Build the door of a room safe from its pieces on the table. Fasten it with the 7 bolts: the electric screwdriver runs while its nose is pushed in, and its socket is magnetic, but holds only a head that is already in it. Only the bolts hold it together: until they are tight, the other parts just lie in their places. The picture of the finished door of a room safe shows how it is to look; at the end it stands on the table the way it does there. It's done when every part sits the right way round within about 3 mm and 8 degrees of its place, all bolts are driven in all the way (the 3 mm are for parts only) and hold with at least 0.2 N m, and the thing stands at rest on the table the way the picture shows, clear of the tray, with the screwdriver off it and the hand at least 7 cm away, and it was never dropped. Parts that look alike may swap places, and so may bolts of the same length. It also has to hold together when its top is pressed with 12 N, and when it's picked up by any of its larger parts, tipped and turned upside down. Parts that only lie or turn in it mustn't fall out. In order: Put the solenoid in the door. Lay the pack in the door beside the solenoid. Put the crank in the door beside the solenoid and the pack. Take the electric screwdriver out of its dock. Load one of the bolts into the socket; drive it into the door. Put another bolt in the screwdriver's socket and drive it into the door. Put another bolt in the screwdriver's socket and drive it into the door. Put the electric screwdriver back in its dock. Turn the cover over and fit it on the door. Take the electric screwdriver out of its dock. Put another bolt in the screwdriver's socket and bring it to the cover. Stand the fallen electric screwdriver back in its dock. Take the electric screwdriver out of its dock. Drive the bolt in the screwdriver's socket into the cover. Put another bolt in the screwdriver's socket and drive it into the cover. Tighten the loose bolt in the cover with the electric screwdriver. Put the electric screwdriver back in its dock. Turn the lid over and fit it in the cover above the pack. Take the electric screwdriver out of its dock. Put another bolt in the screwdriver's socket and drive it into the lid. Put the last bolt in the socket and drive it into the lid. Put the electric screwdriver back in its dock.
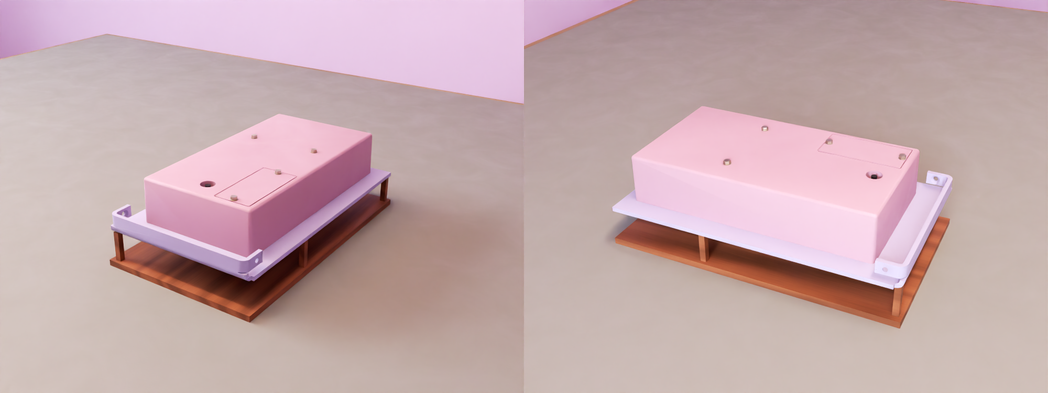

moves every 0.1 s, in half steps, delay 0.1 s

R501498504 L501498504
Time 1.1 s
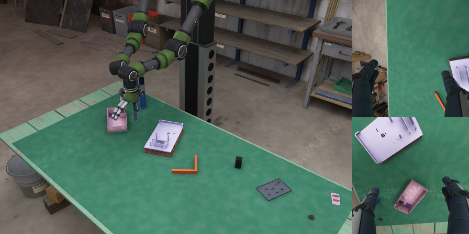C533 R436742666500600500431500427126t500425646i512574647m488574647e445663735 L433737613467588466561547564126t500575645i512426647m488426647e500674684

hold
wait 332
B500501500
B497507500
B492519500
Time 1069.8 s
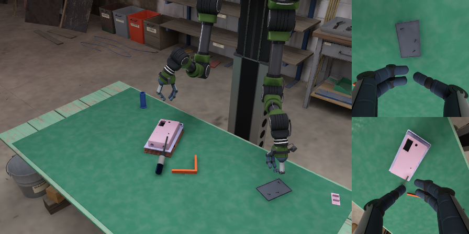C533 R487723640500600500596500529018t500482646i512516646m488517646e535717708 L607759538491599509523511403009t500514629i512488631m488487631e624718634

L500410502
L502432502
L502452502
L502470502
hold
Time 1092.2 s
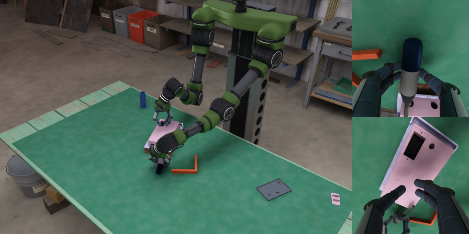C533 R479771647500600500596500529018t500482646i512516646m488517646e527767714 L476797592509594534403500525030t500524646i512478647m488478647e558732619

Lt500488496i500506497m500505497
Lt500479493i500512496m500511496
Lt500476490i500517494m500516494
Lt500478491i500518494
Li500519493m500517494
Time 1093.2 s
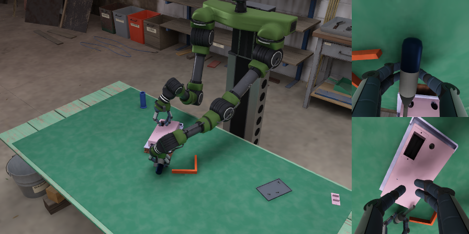C533 R479771647500600500596500529018t500482646i512516646m488517646e527767714 L476798592509594534403500525025t500520644i512478646m488478646e558732620

hold
hold
hold
hold
hold
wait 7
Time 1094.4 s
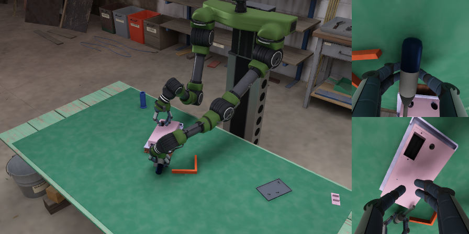C533 R479771647500600500596500529018t500482646i512516646m488517646e527767714 L476798592509594534403500525025t500520644i512478646m488478646e558732620

hold
hold
hold
hold
Lt500481493
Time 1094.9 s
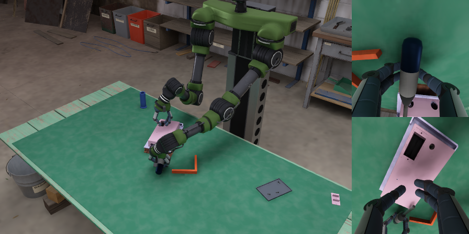C533 R479771647500600500596500529018t500482646i512516646m488517646e527767714 L476798592509594534403500525025t500520644i512478646m488478646e558732620

Li500519493
hold
hold
hold
hold
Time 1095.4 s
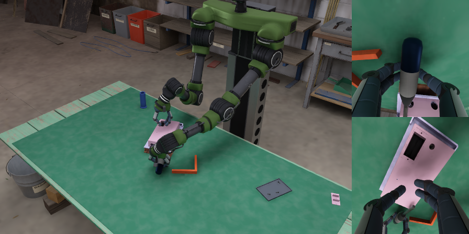C533 R479771647500600500596500529018t500482646i512516646m488517646e527767714 L476798592509594534403500525025t500520644i512478646m488479646e558732620

hold
hold
hold
hold
hold
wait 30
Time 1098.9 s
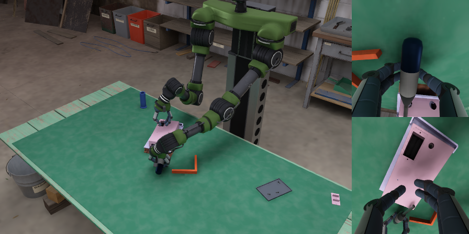C533 R479771647500600500596500529018t500482646i512516646m488517646e527767714 L476798592509594534403500525025t500520645i512478646m488479646e558732620

hold
hold
hold
hold
hold
hold
Lt500481493
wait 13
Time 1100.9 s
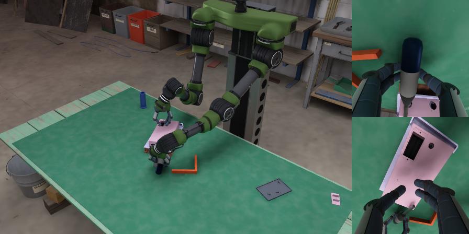C533 R479771647500600500596500529018t500482646i512516646m488517646e527767714 L476798592509594534403500525025t500520645i512478646m488479646e558732620

hold
hold
hold
hold
hold
hold
hold
hold
hold
hold
hold
Li500519493
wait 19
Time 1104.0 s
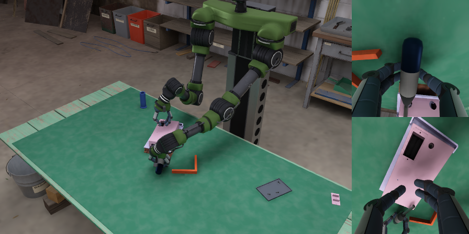C533 R479771647500600500596500529018t500482646i512516646m488517646e527767714 L476798592509594534403500525025t500520645i512478646m488479646e558732620

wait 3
Lt500481493
hold
hold
Lm500517493
hold
hold
Lm500517494
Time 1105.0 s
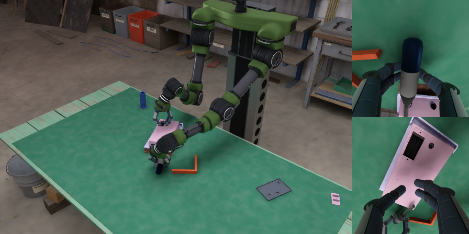C533 R479771647500600500596500529018t500482646i512516646m488517646e527767714 L476798592509594534403500525025t500521645i512479646m488479646e558732620

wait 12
Lm500516494
hold
hold
hold
Li500518494
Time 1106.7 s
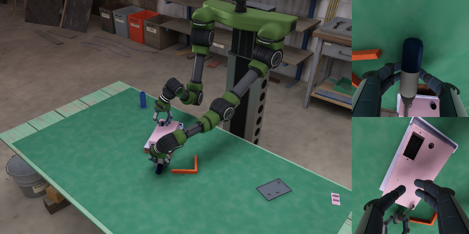C533 R479771647500600500596500529018t500482646i512516646m488517646e527767714 L476798592509594534403500525025t500521645i512479646m488479646e558732620

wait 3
R502496502 L502492502
R502488502e498488498 L502484502e499484496
R502474502e498474498 L504472503e499470496
R502458500e498456498 L504454501e499452496
R502442500e498440500 L504438501e497434495
R502428500e498428500 L502424500e497420495
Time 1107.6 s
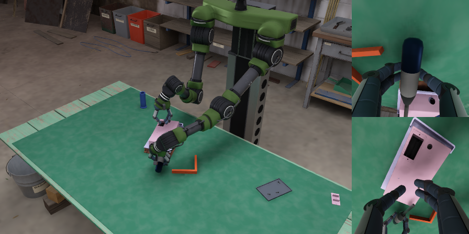C533 R479766647500600500596500529018t500482646i512516646m488517646e527762714 L476792592509594534403500525025t500521645i512479646m488479646e558727620

R502418502e498416500 L502412502e497408495
R502410502e500406500 L502406502e497400495
R502406502e501396504 L504402503e498390498
R502404500e503388507 L504400503500498502500e500384498
R502406500e506382511 L506402503e502380498
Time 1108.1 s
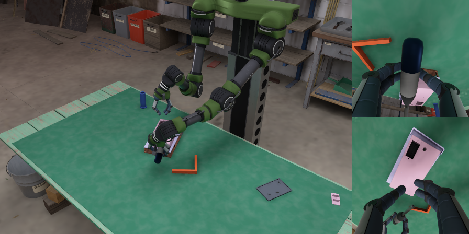C533 R479749647500600500596500529018t500482646i512516646m488517646e526748712 L476775592510593535403501526025t500521645i512479646m488479646e558713619

R502412500e507380518 L506408503e502378500
R502420500e510384522 L505418505e504380501
R502434500e512390526 L507432505t500480492e506388503
R500448500e513402529 L507448505e506402503
R500466502e513420529 L507466505e506418503
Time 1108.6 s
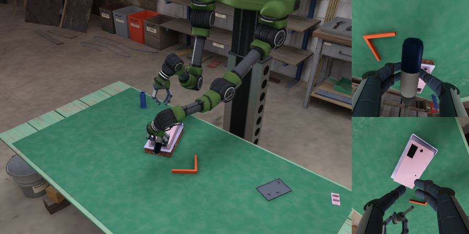C533 R479733647500600500596501529018t500482646i512516646m488517646e526735711 L476760592510593535403501525025t500521645i512479646m488479646e557700619

R502482502e512438526 L507480505e506436503
Le504454503
hold
hold
hold
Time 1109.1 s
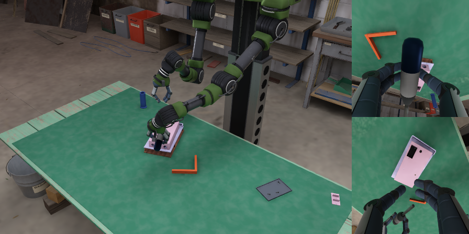C533 R479732647500600500596500529018t500482646i512516646m488517646e528728714 L476759592509594534403500524025t500521645i512479646m488479646e558693620

hold
hold
hold
hold
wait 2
B500495500
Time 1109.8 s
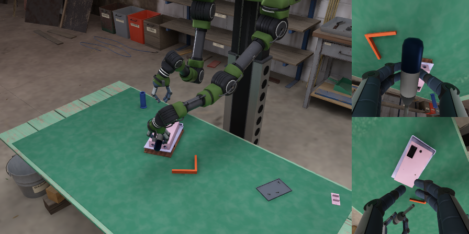C533 R479732647500600500596500529018t500482646i512516646m488517646e528728714 L476759592509594534403500524025t500521645i512479646m488479646e558693620

B500483500
B500467500
B501454500
B501445499
B501441499
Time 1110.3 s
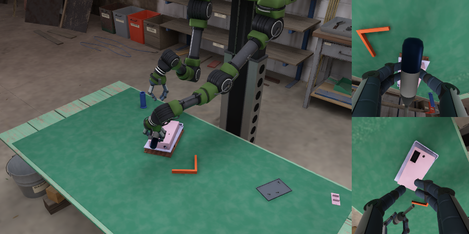C533 R467732659500600500596500529018t500482646i512516646m488517646e515728726 L464759604508594534403500524025t500521645i512479646m488479646e545693631

B500443499
B500452499
B500464499
B501479500
hold
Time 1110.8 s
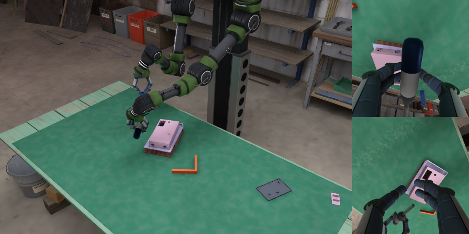C533 R450732675500600500596500528018t500482646i512516646m488517646e499728741 L446759620509594534403500525025t500521645i512479646m488479646e530693647

hold
hold
R502498502 Lm500516495
hold
hold
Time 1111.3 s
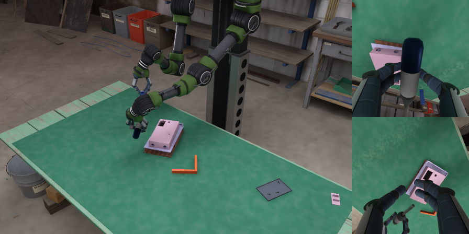C533 R451732674500600500596500529018t500482646i512516646m488517646e499728741 L447759619509594534403500525025t500521645i512479646m488479646e529693646

hold
hold
hold
hold
hold
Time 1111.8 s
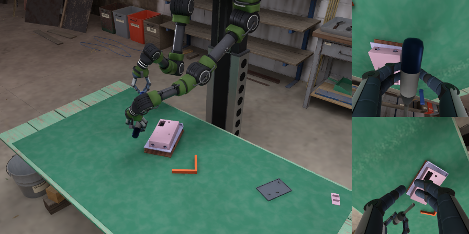C533 R450732674500600500596500528018t500482646i512516646m488517646e499728741 L447759619509594534403500525025t500521645i512479646m488479646e529693647

hold
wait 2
Li500517494
hold
hold
Lm500517494
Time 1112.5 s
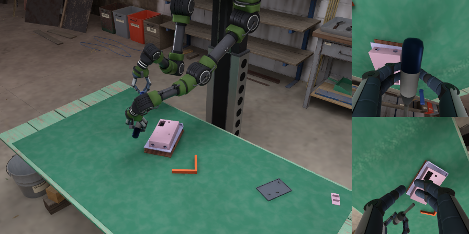C533 R450732674500600500596500528018t500482646i512516646m488517646e499728741 L447759619509594534403500525025t500521645i512479646m488479646e529693647

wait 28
R497500506496506497500
R492504513491514494500
R482508521484524489500
R477512528478532486500
R472514532475538483500
R472514534475540483500
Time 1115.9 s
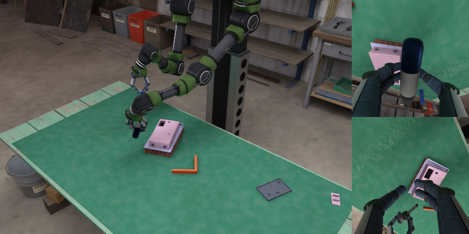C533 R447734678506599489599495514018t500482646i512516646m488517646e498729745 L447759619509594534403500525025t500521645i512479646m488479646e529693647

R472514534475542483500
R472512532475542483500
R472514532475544483500
R472512534475544483500
R471512536475544483500
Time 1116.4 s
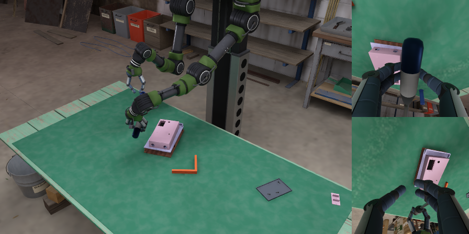C533 R442736683512595472598485490018t500482646i512516646m488517646e498730752 L447759619509594534403500525025t500521645i512479646m488479646e529693647

R473514536475544483500
R475514536475544483500
R477514537476544484500
R477514537476544484500
R479514537476544484500
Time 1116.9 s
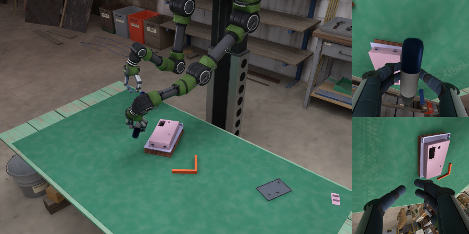C533 R436739689511587452589470465018t500482646i512516646m488517646e501731758 L447759620509594534403500525025t500521645i512479646m488479646e529693647

R479516537476544484500
R479514537476546484500
R480516535478546484500
R482514535478546484500
R482516535478546484500
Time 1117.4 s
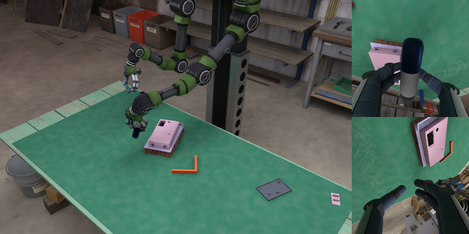C533 R431742695503578437571454447018t500482646i512516646m488517646e506732764 L447759620509594534403500525025t500521645i512479646m488479646e529693647

R484516536478546484500
R485516536478546484500
R485516536480546484500
R487514536480546484500
R487514536480546484500
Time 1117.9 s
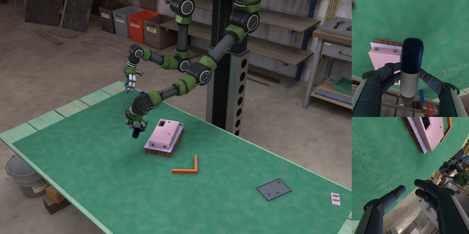C533 R427745702490568427546438436018t500482646i512516646m488517646e512733768 L447759620509594534403500525025t500521645i512479646m488479646e529693647

R489514537480546484500
R489514537480546484500
R489514537480548484500
R487514536481548482500
R487516536481548482500 L504492513499502506500
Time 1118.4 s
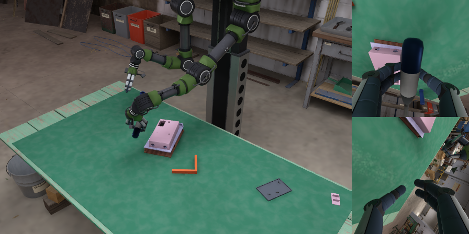C533 R424748709474560424518426435018t500482646i512516646m488517646e518732770 L447759620509594534403500525025t500521645i512479646m488479646e529693647

R487516536481546482500 L503490527496506511500
R489514537482546485500 L503484549494514521500m500517493
R489514537482546485500 L504480570490518531500i500517495
R489512537483548483500 L503476584489522539500
R489512537483548483500 L506474592488524543500m500517494
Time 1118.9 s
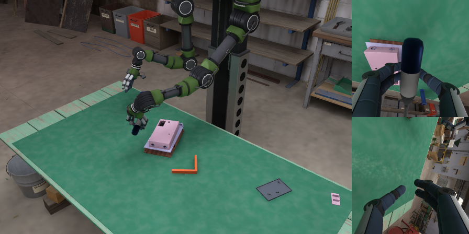C533 R421751716457555428489418444018t500482646i512516646m488517646e523732771 L447757627500595530406490531024t500521645i512479646m488480646e537706655

R492512535483548483500 L503472596488526543500
R492514535483548483500 L505474598488526543500
R492514533483548483500 L503474598488526543500
R492514533483546483500 L504474594488526543500
R492512533485546483500 L502472594488526545500
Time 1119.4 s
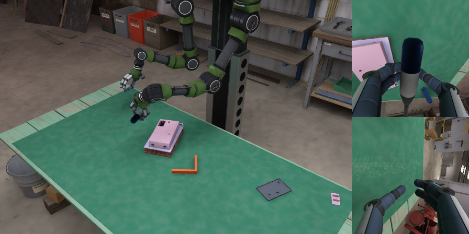C533 R418754723440553440461415464018t500482646i512516646m488517646e526731771 L446752647474594523421466550024t500520644i512479646m488479646e549719667

R492512535485546481500 L502472594488526545500
R492512533485548481500 L501474596488526545500
R492514533483548481500 L502474594488526543500i500517494
R492514535485548481500 L504476594488526543500m500518493
R492514535485548481500 L506476594488526543500
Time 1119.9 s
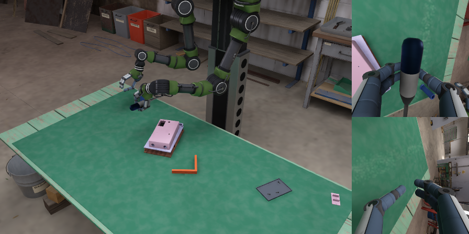C533 R416757730431555454444418486018t500482646i512516646m488517646e527731771 L445747663454586522441452565024t500520644i512479646m488479646e560726677

R494512535485546481500 L506478594488526545500t500482493
R494512535485546481500 L504480592488526545500
R494510535485546481500 L504480590488524545500
R491510537485548481500 L504480590488526545500
R492510535485548481500 L504480592488526543500
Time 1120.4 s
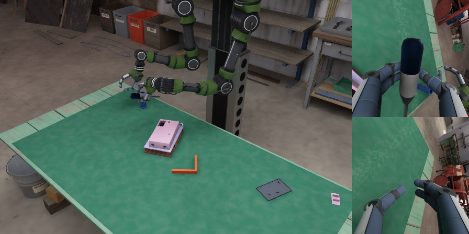C533 R414760737426561471434426514018t500482646i512516646m488517646e526731770 L445743682434571524469445577023t500519644i512479646m488479646e569729683

R494510535485548479500 L504476594488526543500
R494510533483546479500 L501476596488526543500
R494510533483546479500 L500474593488526545500
R494510535485546479500 L498476593488526545500t500483494
R493510537485546479500 L498476593488526545500
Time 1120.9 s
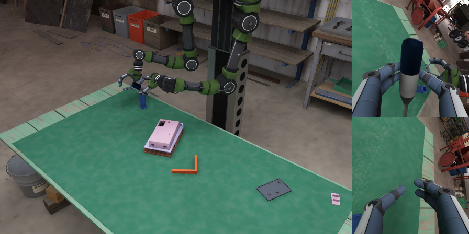C533 R412763745429570489434440545018t500482646i512516646m488517646e523732769 L444738702420550533502448585022t500519644i512480646m488479646e573731687

R493512537485546479500 L500478591488526545500
R496512536485546479500 L500478591486526542500
R496510536485546479500 L500478589486526542500
R498508536486546477500 L500478589486526542500
R497510538484546477500 L500478589488526545500
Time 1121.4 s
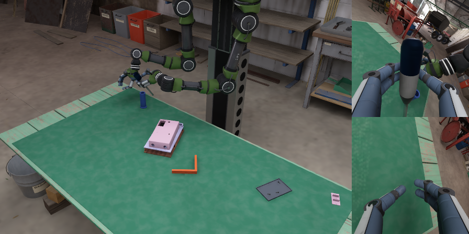C533 R411765751438578501443453567018t500482646i512516646m488517646e519732768 L443735718415531542528459587022t500518644i512480646m488479646e571730689

R497510538484546477500 L500478589488526545500
R497510538484546477500 L502478592488526545500
R498510536486544477500 L502480590486526544500
R498508536486544477500 L500482589486526542500m500518493
R500508536484544475500 L500486589486526542500
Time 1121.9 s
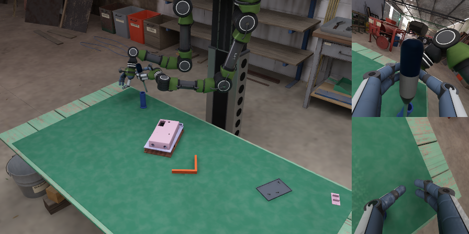C533 R410768760454589510463471588018t500482646i512516646m488517646e513733768 L443730738418508556554481582021t500518644i512481646m488480646e566729691

R500508536484544475500 L499494583489524537500
R500508536484544475500 L500504571490520533500i500514495
R500508536484544475500 L501514549494514523500
R499508538484544475500 L503520527
R501508539484544475500 L506518511i500514495m500518493
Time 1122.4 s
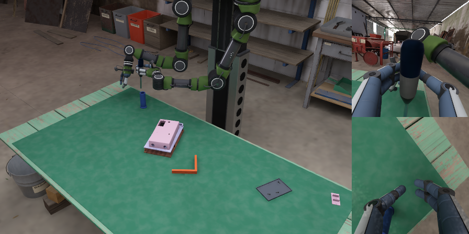C533 R410770766472595510484485598018t500482646i512516646m488517646e506732768 L442731751425495566566498575020t500518644i512482645m488480645e558726694

R501510539484544475500 L506510503498502502500
R501510539484542475500
R501508539484540475500
R502508533485534479500
R501506529487528481500
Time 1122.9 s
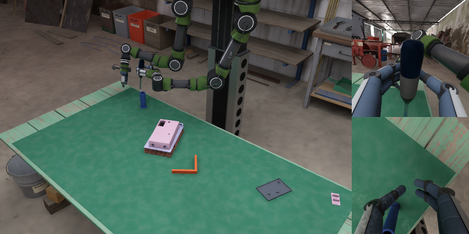C533 R410772774493600504514497599018t500482646i512516646m488517646e499732771 L443733751426495567567499574019t500518644i512482645m488481645e558726694

R502504521490522486500
R501502514494516491500 Lm500517494
Li500513496
hold
hold
